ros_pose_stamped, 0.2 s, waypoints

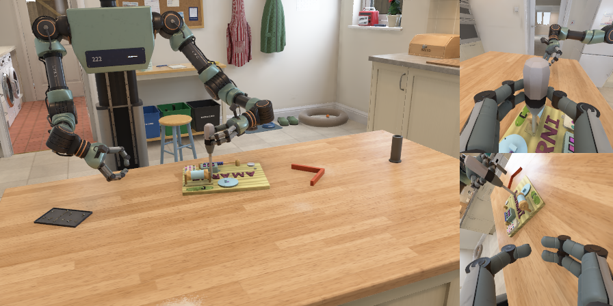R 502 -30 106, -1 82 -57, 65 -42 -63, 14, tips 0 -16 130, 12 15 131, -12 15 131. L 519 266 181, 18 -95 -25, -98 -19 -1, 27, tips 0 22 144, 12 -23 146, -12 -23 146. Base. Camera 1845 -94 617, -89 29 -34, 32 95 -4
right_pose: {position: {x: 0.5016, y: -0.0296, z: 0.1058}, orientation: {x: -0.830, y: -0.311, z: -0.156, w: 0.437}}
right_gripper: {position: 0.0136}
right_thumb: {thumb_x: 0.0000, thumb_y: -0.0159, thumb_z: 0.1297}
right_index: {index_x: 0.0115, index_y: 0.0149, index_z: 0.1309}
right_middle: {middle_x: -0.0115, middle_y: 0.0147, middle_z: 0.1307}
left_pose: {position: {x: 0.5187, y: 0.2658, z: 0.1811}, orientation: {x: 0.608, y: -0.506, z: 0.473, w: 0.388}}
left_gripper: {position: 0.0273}
left_thumb: {thumb_x: 0.0000, thumb_y: 0.0216, thumb_z: 0.1444}
left_index: {index_x: 0.0115, index_y: -0.0229, index_z: 0.1464}
left_middle: {middle_x: -0.0115, middle_y: -0.0228, middle_z: 0.1463}
base: {forward: 0.0000, left: 0.0000, turn_left: 0.000}

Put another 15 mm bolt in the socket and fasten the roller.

right_pose: {position: {x: 0.5015, y: -0.0298, z: 0.1058}, orientation: {x: -0.829, y: -0.311, z: -0.156, w: 0.437}}
right_gripper: {position: 0.0135}
right_thumb: {thumb_x: 0.0000, thumb_y: -0.0151, thumb_z: 0.1301}
right_index: {index_x: 0.0115, index_y: 0.0143, index_z: 0.1303}
right_middle: {middle_x: -0.0115, middle_y: 0.0154, middle_z: 0.1307}
left_pose: {position: {x: 0.5187, y: 0.2657, z: 0.1798}, orientation: {x: 0.608, y: -0.506, z: 0.473, w: 0.389}}
left_gripper: {position: 0.0125}
left_thumb: {thumb_x: 0.0000, thumb_y: -0.0094, thumb_z: 0.1294}
left_index: {index_x: 0.0115, index_y: 0.0032, index_z: 0.1363}
left_middle: {middle_x: -0.0115, middle_y: 0.0028, middle_z: 0.1361}
